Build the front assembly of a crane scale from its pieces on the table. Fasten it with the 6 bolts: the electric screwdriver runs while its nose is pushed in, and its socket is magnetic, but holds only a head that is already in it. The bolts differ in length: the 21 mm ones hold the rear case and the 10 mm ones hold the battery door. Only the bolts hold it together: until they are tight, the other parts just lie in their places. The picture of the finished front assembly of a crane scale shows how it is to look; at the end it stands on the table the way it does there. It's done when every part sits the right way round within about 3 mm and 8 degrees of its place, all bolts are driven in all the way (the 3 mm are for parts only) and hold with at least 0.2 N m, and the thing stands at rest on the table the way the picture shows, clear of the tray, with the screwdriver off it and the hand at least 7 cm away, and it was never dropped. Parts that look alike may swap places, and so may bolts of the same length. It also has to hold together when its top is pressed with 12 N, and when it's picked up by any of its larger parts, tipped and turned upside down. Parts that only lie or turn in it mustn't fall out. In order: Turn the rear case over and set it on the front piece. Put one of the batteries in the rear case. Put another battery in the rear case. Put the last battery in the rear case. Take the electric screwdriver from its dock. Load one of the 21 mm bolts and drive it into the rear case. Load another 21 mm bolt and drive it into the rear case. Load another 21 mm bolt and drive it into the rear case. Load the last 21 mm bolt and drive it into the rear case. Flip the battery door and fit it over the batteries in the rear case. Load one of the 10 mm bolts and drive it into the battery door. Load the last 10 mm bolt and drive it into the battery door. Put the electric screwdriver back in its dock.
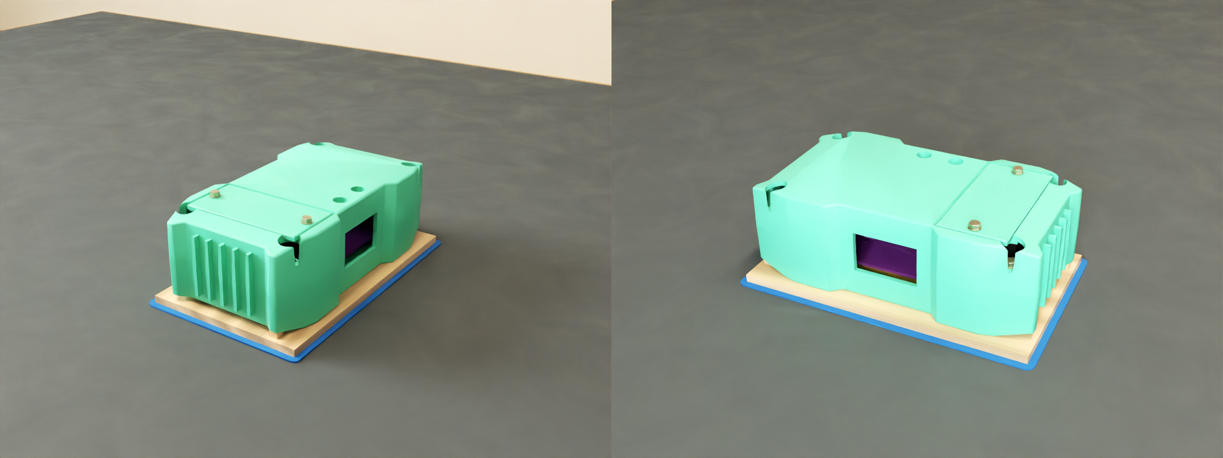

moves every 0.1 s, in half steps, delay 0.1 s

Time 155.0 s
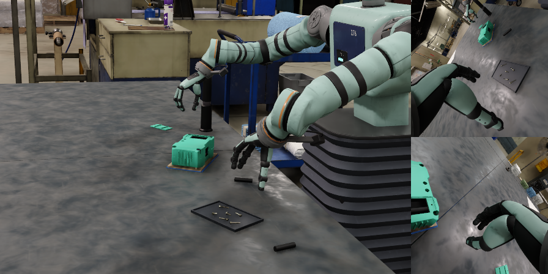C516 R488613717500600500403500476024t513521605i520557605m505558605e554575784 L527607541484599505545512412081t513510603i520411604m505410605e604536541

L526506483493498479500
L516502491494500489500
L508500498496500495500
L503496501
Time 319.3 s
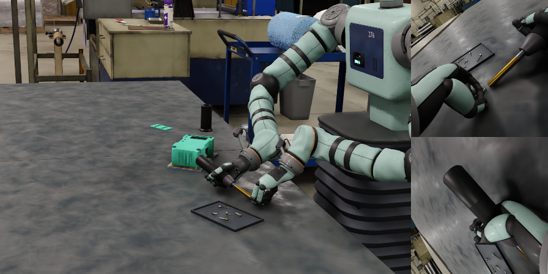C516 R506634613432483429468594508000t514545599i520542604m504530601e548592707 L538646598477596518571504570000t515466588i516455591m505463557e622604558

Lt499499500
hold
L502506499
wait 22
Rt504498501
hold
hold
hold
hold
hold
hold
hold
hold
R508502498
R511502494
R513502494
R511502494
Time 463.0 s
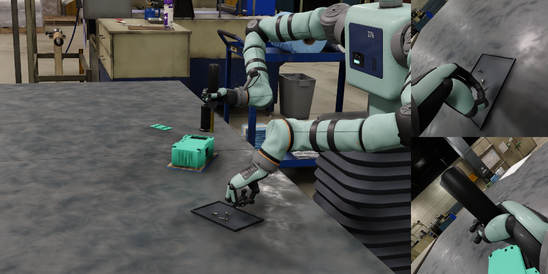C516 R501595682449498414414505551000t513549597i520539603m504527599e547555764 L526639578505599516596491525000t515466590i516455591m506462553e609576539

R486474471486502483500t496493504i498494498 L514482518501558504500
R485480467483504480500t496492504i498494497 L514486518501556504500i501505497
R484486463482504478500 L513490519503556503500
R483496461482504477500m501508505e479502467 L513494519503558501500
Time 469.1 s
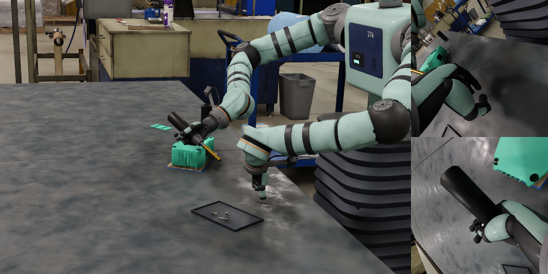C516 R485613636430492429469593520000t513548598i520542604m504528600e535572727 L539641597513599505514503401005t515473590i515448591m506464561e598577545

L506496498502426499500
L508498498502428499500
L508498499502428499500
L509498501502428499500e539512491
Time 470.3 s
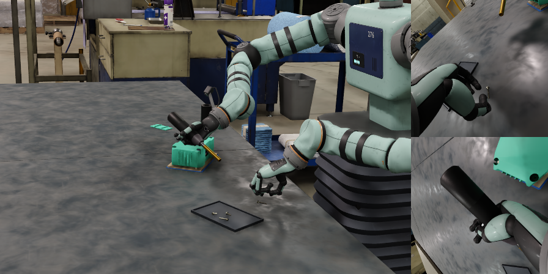C516 R485613636430492429469593520000t513548598i520542604m504528600e535572727 L542640596493598518597503524005t515473590i515448591m506464562e626596548

R518514486497500499500 L507500502501426502500
R528524476497500497500 L509500501500426500500
R534530470496500495500 L509502501498428501500
R537534467496500493500 L507504502498434501500e492544612
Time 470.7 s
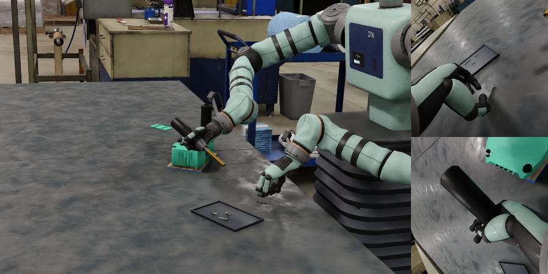C516 R488617632430492429470594518000t513547598i520542604m504528600e537575724 L543640596482598513570503572005t515473590i515448591m506464562e629612568

R532528470496500495500 L508504504498444501500
R524518477497500497500 L506502504497460499500
R515508487 L505500503499476498500
R507502496
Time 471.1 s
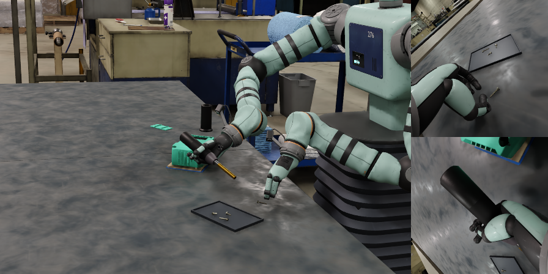C516 R495624626430491429473595515000t513547598i520542604m504528600e540582719 L543641596478597505534503594005t515473590i515448591m506464562e628619589

L503500501
hold
hold
hold
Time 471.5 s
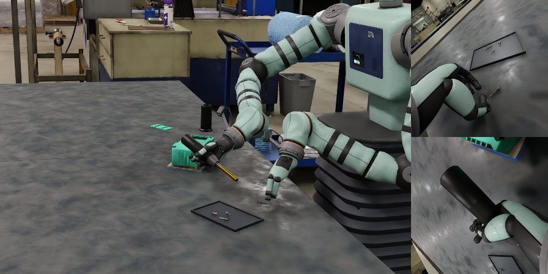C516 R495625625430492429474595515000t513547598i520542604m504528600e540582718 L543641596478597504530503595005t515473590i515448591m506464562e628619591

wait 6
Rt499492504
hold
Rm501508504
L497498503498498501500
Rm501508505 L485502507498496501500
L478508509500494500500e470496506
L480514509500496500500
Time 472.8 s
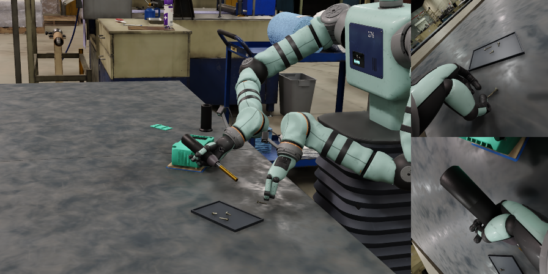C516 R495625625430491429474595515000t513547598i520542604m504528600e540582718 L542642597478598503529504596005t515473590i515448591m506464562e626619592

L489518506
L497514503500498500500
L503508501
hold
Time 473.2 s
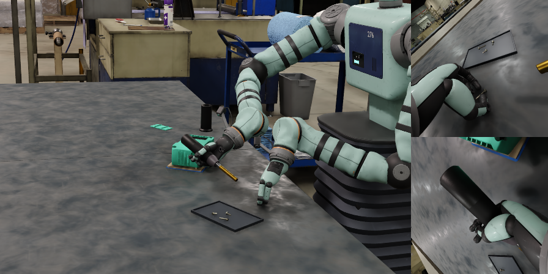C516 R495625625430492429474595515000t513547598i520542604m504529600e540582718 L539646598478598502527504596005t515473590i515448591m506464562e623618592

L503502501
Lt499501501
Rm501507504 Lt499502501
hold
Lt499502502
Lt499503502
Lt499500502i500502501
Lt500500501i500502500
Lt500497499i501504498m500500498
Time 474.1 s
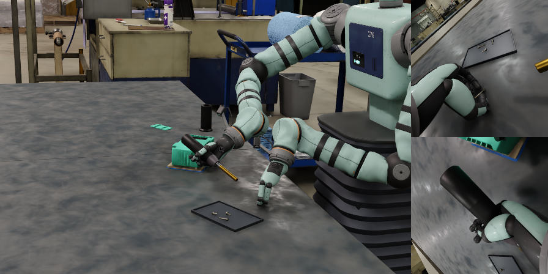C516 R495625625430491429474595515000t513547598i520542604m504529600e540582718 L539646598478598502526504596004t515472590i515448592m506464562e623618593

Lt500493498i501507497m500500497
hold
Lm500500497
Lt500496499i500503499m500500497
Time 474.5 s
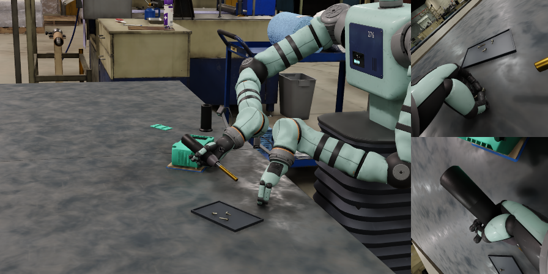C516 R495625625430491429474595515000t513547598i520542604m504529600e540582718 L539646598478598502526504596000t515467588i516454589m506464559e623619593

Lt500500501i500500501
Lt500500501m500500498
Lt500499500i500501500m500499499
Lt500499500
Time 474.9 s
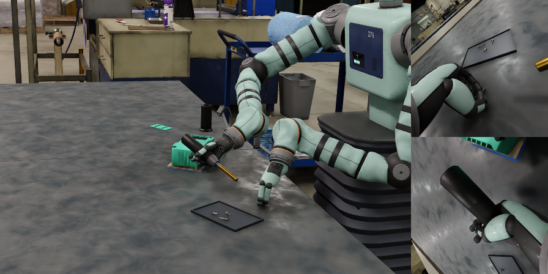C516 R495625625430491429474595515000t513547598i520542604m504529600e540582718 L539646598478598502526504596000t515466588i516454590m506464556e623618593

hold
Lm500500501
hold
hold
Li500502499
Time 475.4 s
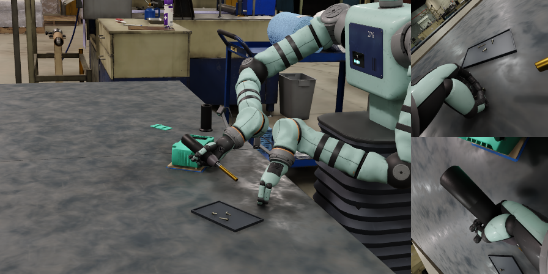C516 R495625625430491429474595515000t513547598i520542604m504529600e540582718 L539646598478598502526504596000t515466588i516454590m506463557e623618593

hold
hold
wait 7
L502498499
L502490499
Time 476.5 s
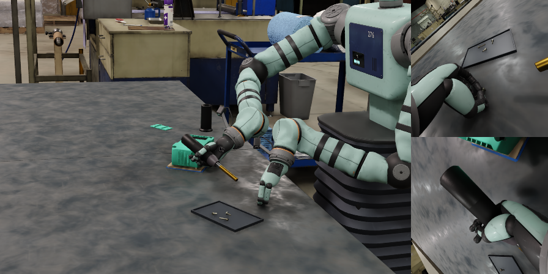C516 R495625625430491429474595515000t513547598i520542604m504529600e540582718 L539646598478598502526504596000t515466588i516455590m506463557e623618593

L502484499500504500500
L501486502501512502500t500498500i500502499
L501490502501522504500i500503499m500500499
L502494499501534504500t500497499e509486432
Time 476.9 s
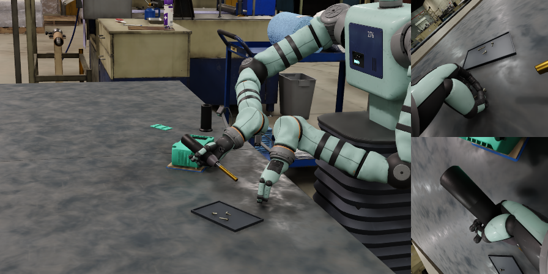C516 R495625625430491429474595515000t513547598i520542604m504529600e540582718 L539644598478598503530504595000t515466589i516455590m506463557e623618591

L501496497504542505500t500496498i501505498m500500498
L501498496504546505500t500495498i501505497
L499498498504544505500m500500498
L500498500504534505500i501506497m500499498
